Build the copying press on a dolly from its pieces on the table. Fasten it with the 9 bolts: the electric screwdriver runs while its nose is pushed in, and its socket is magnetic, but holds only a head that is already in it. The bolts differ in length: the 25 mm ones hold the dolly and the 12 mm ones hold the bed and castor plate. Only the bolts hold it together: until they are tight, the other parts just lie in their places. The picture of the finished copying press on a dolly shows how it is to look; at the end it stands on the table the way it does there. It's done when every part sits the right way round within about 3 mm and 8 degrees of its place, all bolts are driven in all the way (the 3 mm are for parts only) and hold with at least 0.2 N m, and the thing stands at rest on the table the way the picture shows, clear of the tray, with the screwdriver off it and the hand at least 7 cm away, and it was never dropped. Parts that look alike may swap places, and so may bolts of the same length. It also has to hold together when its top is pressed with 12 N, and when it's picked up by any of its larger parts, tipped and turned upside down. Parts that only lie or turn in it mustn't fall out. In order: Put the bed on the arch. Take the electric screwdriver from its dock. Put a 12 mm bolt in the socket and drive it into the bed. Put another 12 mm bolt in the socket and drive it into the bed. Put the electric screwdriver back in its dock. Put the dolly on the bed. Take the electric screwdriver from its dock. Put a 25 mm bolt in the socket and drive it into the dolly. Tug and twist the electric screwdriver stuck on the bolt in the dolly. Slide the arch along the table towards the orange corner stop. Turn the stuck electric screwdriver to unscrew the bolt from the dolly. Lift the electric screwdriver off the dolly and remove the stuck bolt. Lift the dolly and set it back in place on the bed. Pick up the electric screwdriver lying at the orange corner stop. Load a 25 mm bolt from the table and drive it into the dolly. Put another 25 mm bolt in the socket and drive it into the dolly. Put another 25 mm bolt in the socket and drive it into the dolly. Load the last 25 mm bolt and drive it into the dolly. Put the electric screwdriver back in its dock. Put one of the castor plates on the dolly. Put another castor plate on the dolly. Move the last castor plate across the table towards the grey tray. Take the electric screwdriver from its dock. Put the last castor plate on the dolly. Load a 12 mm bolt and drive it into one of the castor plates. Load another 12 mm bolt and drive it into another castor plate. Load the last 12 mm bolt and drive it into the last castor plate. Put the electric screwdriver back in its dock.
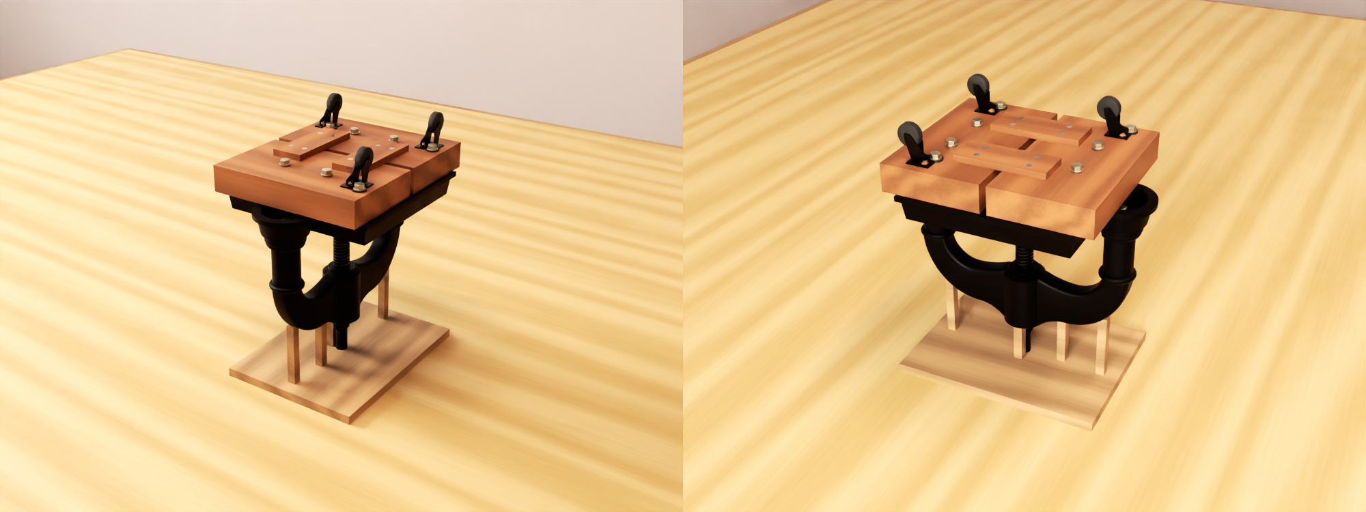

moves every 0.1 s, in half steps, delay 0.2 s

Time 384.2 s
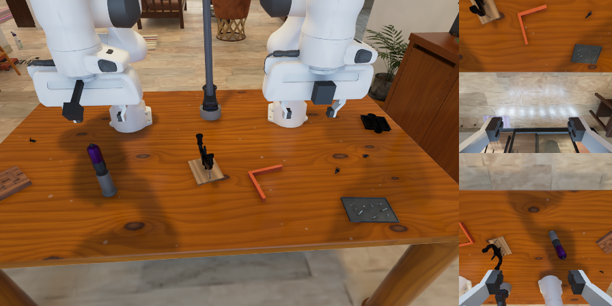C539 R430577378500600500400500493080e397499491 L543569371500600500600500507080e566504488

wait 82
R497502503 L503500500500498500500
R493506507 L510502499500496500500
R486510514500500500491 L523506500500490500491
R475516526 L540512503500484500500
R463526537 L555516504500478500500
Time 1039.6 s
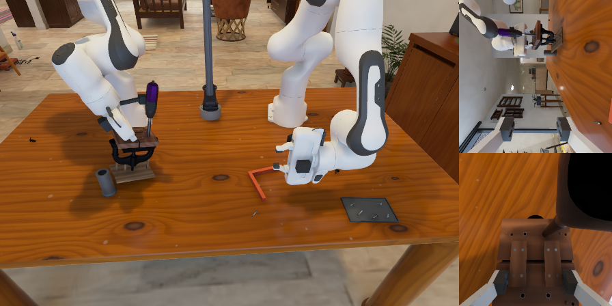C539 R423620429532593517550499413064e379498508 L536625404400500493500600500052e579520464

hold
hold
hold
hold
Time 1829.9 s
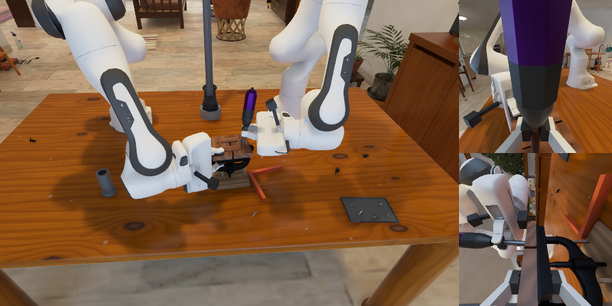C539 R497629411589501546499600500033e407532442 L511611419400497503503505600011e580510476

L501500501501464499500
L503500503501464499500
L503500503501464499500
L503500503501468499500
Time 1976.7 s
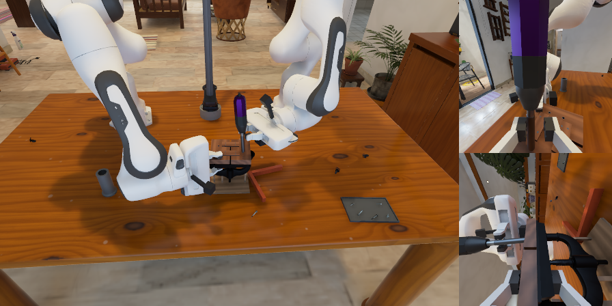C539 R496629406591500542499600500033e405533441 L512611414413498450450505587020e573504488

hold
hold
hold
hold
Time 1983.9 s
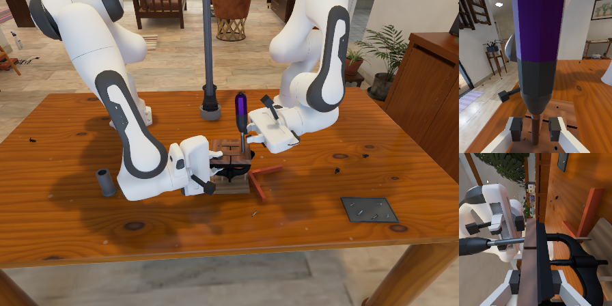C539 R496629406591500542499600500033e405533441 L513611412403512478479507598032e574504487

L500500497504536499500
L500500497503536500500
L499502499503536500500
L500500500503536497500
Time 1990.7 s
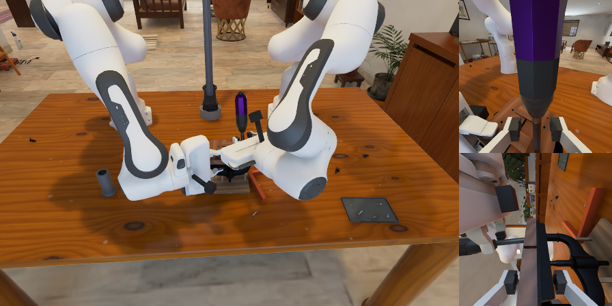C539 R497629407591500542500600500044e405533441 L511611413451514586587498549030e578533452

R497500497 L497500506
R494500497500502500500
R494500497
R496500499500502500500
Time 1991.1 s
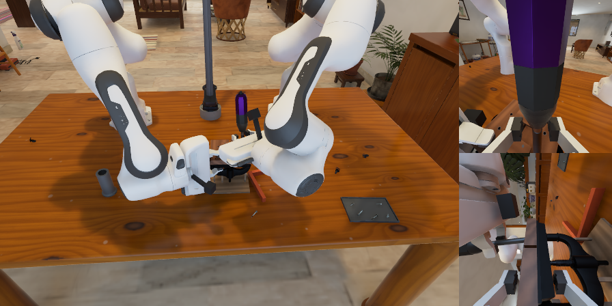C539 R496629406591500542500600500044e405533441 L510611415451514586587498550030e578533453

hold
R499500499500500500460
R500500500500500500460
R500500500500500500460
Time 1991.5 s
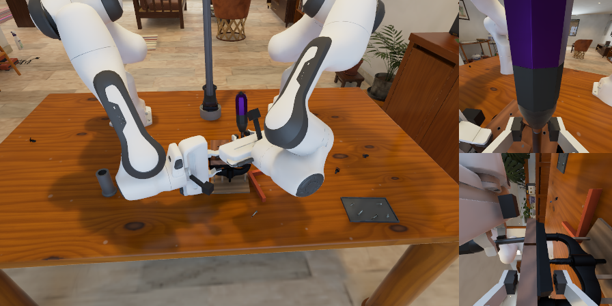C539 R496629406591500541500600500044e405533441 L510611415451514586587497550030e578533453

hold
hold
hold
hold
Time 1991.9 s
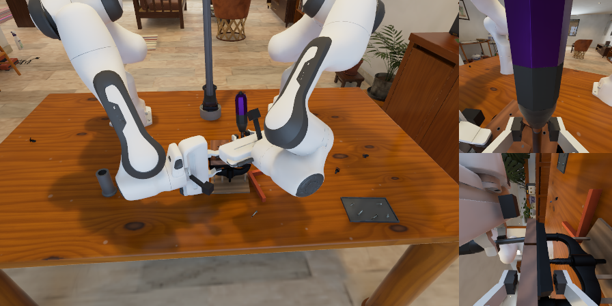C539 R496629406591500541500600500044e405533441 L510611415451514586587497550030e578533453

R500500500500500500466
hold
hold
hold
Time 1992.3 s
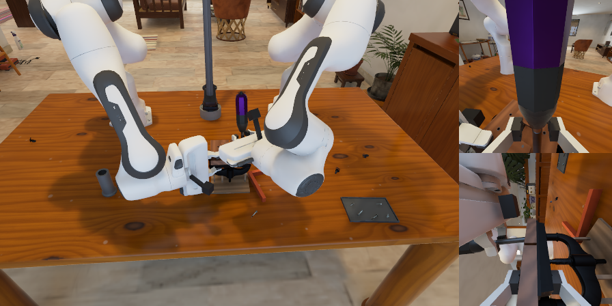C539 R496629406591500541500600500034e405533441 L510611415451514586587497550030e578533453

hold
hold
hold
hold
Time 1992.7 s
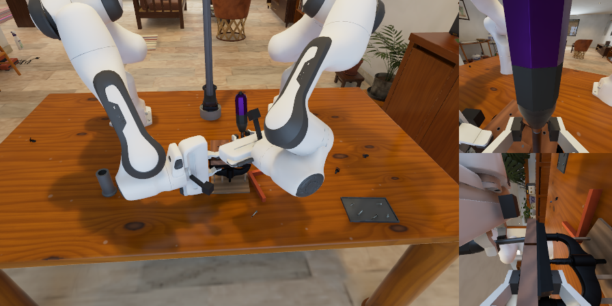C539 R496629406591500541500600500033e405533441 L510611415451514586587497550030e578533453

hold
hold
hold
hold
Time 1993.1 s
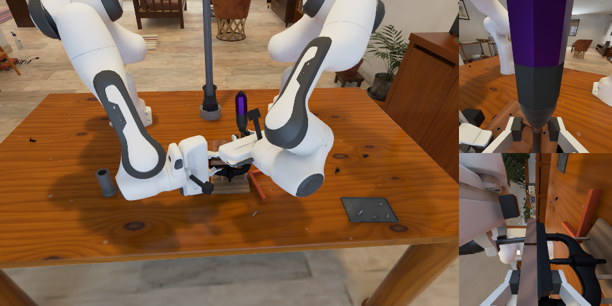C539 R496629406591500541500600500033e405533441 L510611415451514586587497550030e578533453

hold
hold
hold
hold
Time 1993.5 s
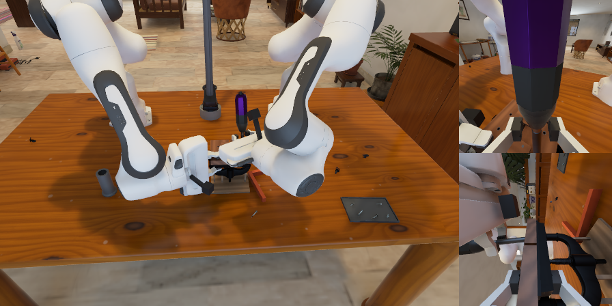C539 R496629406591500541500600500033e405533441 L510611415451514586587497550030e578533453

hold
hold
hold
hold
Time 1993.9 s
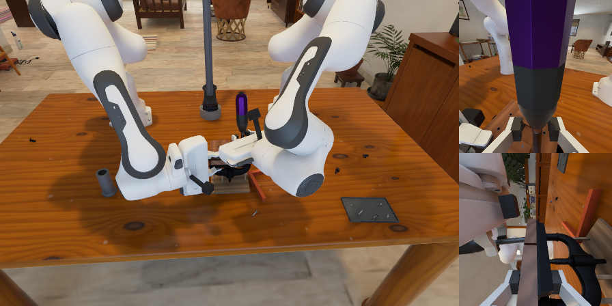C539 R496629406591500541500600500033e405533441 L510611415451514586587497550030e578533453

hold
hold
hold
hold
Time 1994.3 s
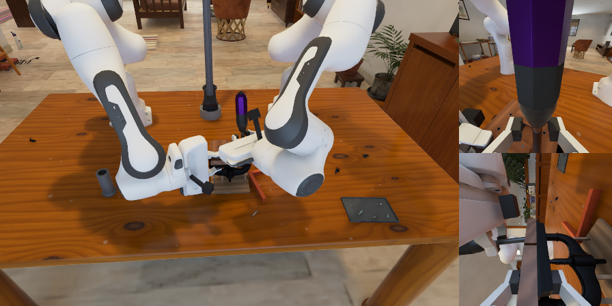C539 R496629406591500541500600500033e405533441 L510611415451514586587497550030e578533453

hold
hold
hold
hold
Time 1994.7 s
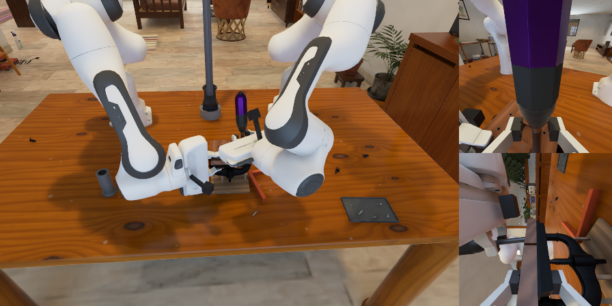C539 R496629406591500541500600500033e405533441 L510611415451514586587497550030e578533453

hold
hold
hold
hold
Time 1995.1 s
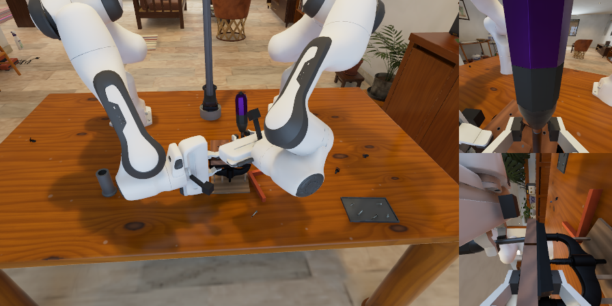C539 R496629406591500541500600500033e405533441 L510611415451514586587497550030e578533453

hold
hold
hold
hold
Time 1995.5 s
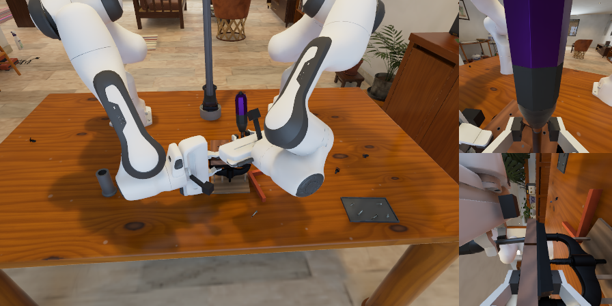C539 R496629406591500541500600500033e405533441 L510611415451514586587497550030e578533453

hold
hold
hold
hold
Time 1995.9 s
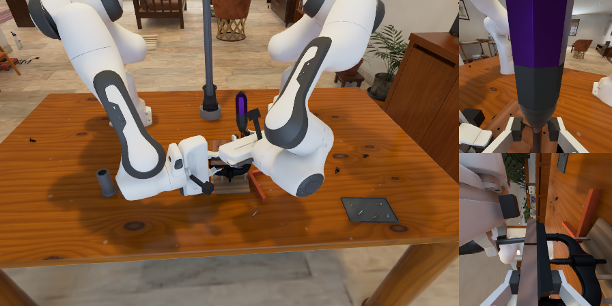C539 R496629406591500541500600500033e405533441 L510611415451514586587497550030e578533453

hold
hold
hold
hold
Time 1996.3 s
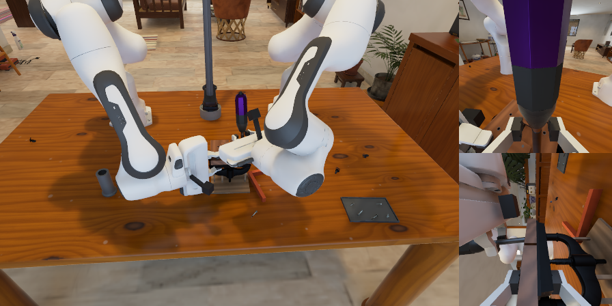C539 R496629406591500541500600500033e405533441 L510611415451514586587497550030e578533453

hold
hold
hold
L500500500500500500470
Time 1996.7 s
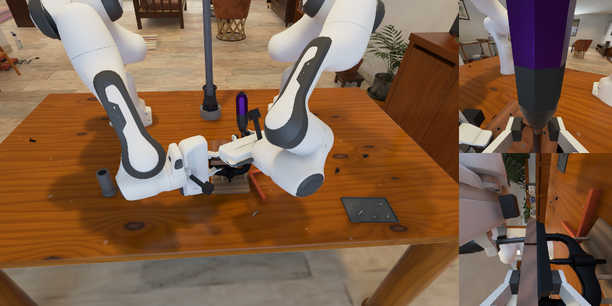C539 R496629406591500541500600500033e405533441 L510611415451514586587497550030e578533453

hold
hold
hold
hold
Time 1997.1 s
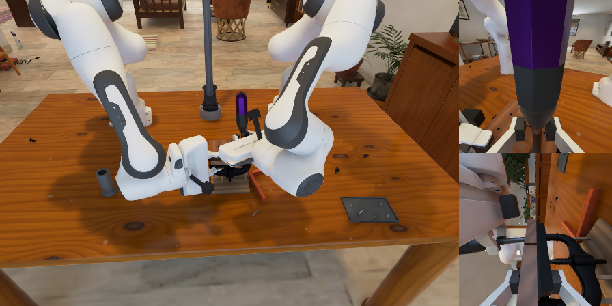C539 R496629406591500541500600500033e405533441 L510611415451514586587497550016e578533453

hold
L496500501500498503500
L496500501500492503500
L496500501501482501500
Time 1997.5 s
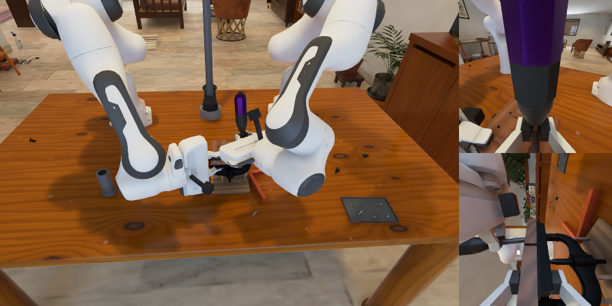C539 R496629406591500541500600500034e405533441 L510611414451515586587497550011e578532453

L493500501501472501500
L493500501501464501500
L493500501501462501500
L494500500501462501500
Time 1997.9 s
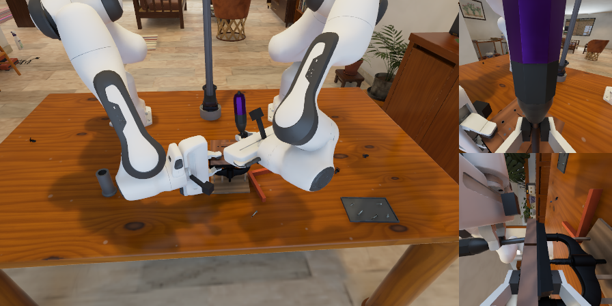C539 R496629406591500541500600500033e405533441 L510611414435515575575497566011e581527457

L493500499500462500500
L494500497500460500500
L494500500500462503500
L496500499501462501500
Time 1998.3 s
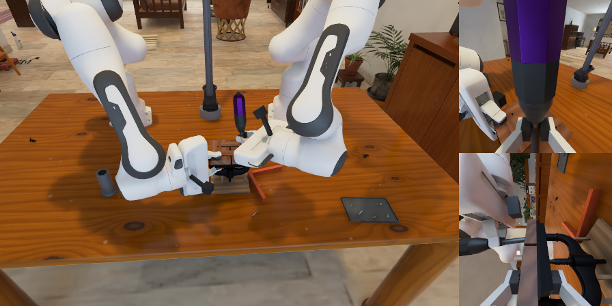C539 R496629406591500541500600500033e405533441 L510611413419515556557497582011e582521463

L494500497500462500500
L494498497500462500500
L494498497500462500500
L494500497501462501500
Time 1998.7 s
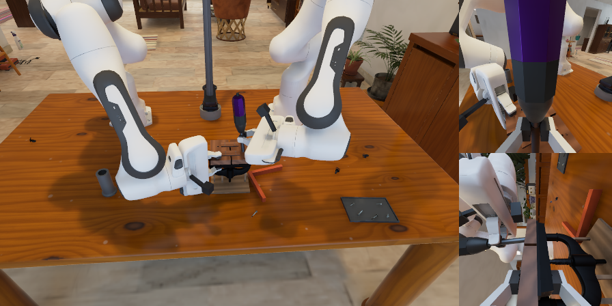C539 R496629406591500541500600500033e405533441 L509611412406515531531498595011e581514471

R500500500 L494500497501462501500
L497500497501462501500
L497500497500462500500
L497500497500462500500
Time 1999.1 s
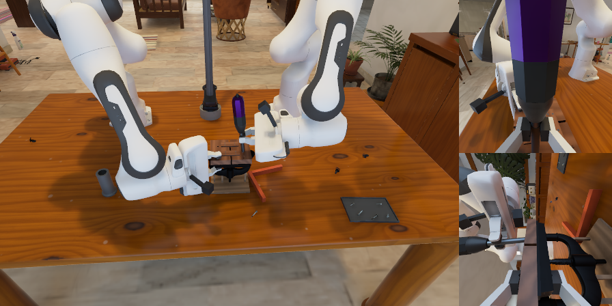C539 R496629406591500541500600500033e405533441 L509611412401514503503498600011e578509479

L494500497501462501500
L496500496501462501500
L497500497501462501500
L497500497501464501500
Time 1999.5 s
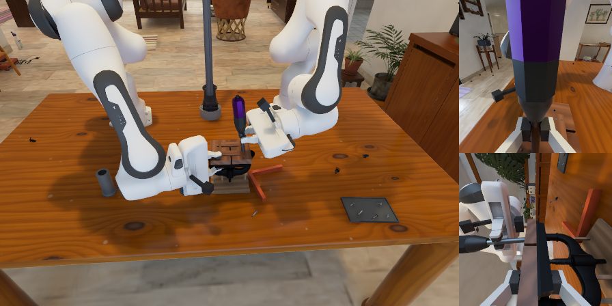C539 R496629406591500541500600500033e405533441 L510611411404514475474498597011e574504486

L496500499501472501500
L497500500501482501500
L496500499501490501500
hold
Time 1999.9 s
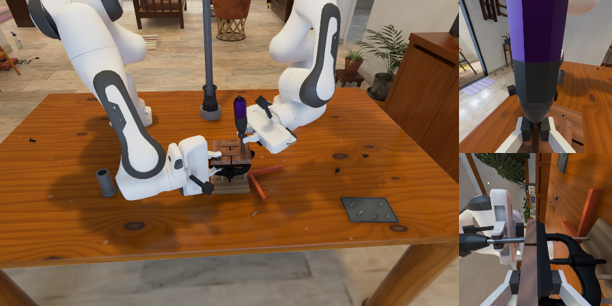C539 R496629406591500541500600500033e405533441 L510611410413515452451498587011e569502494

L494500500
hold
hold
hold
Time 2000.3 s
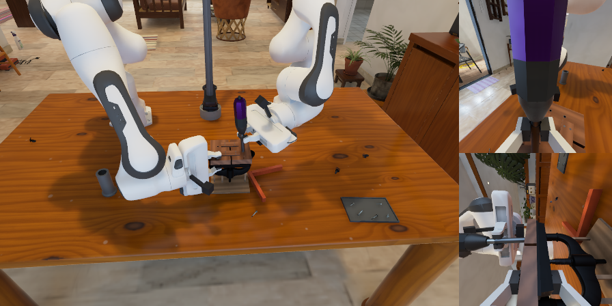C539 R496629406591500541500600500033e405533441 L510611410414515450450497586011e568501494

hold
hold
hold
hold
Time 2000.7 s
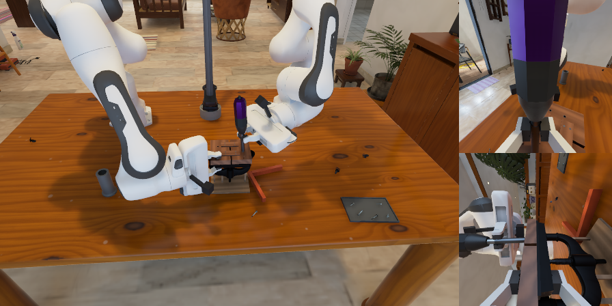C539 R496629406591500541500600500033e405533441 L510611410414515450450497586011e568501494

hold
hold
hold
hold
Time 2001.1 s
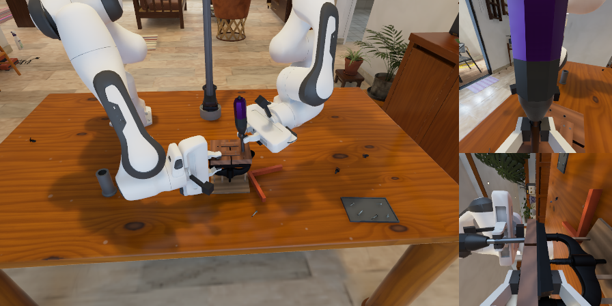C539 R496629406591500541500600500033e405533441 L510611410414515450450497586011e568501494

hold
hold
hold
hold
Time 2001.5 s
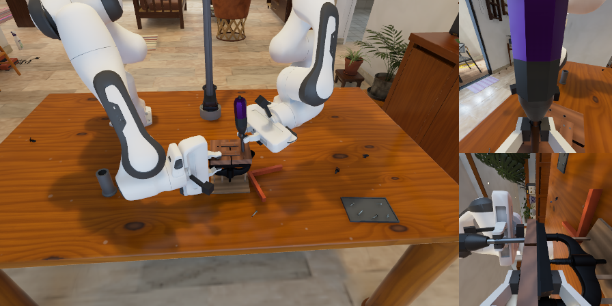C539 R496629406591500541500600500033e405533441 L510611410414515450449497586011e568501494

hold
hold
hold
hold
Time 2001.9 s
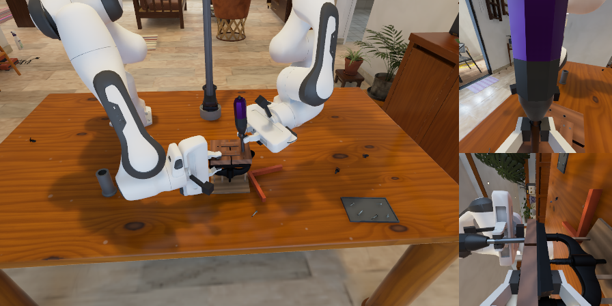C539 R496629406591500541500600500033e405533441 L510611410414515450450497586011e568501494

hold
hold
hold
hold
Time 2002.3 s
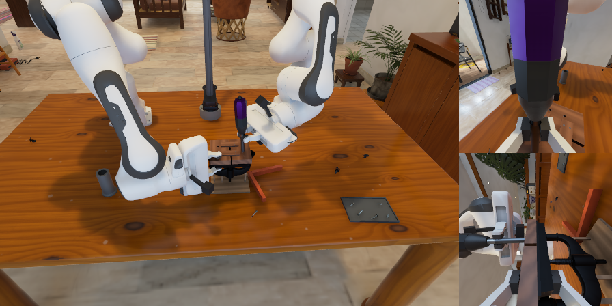C539 R496629406591500541500600500033e405533441 L510611410414515450450498586011e568501494

hold
hold
hold
hold
